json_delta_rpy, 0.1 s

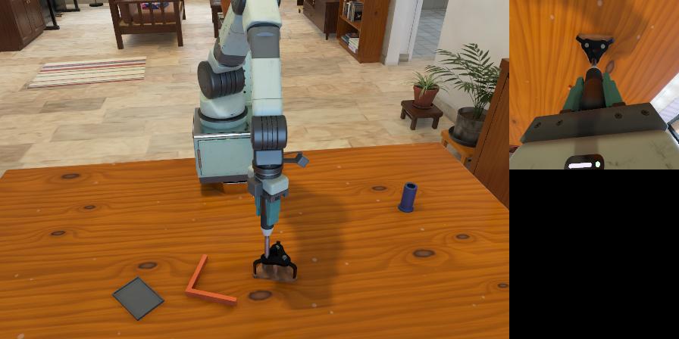R 455 56 200, 0 -1 -100, 87 49 0, 33. Camera 1198 -45 817, -83 8 -55, 10 99 -1

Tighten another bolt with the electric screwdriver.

{"arm": {"grip": 0.00}}
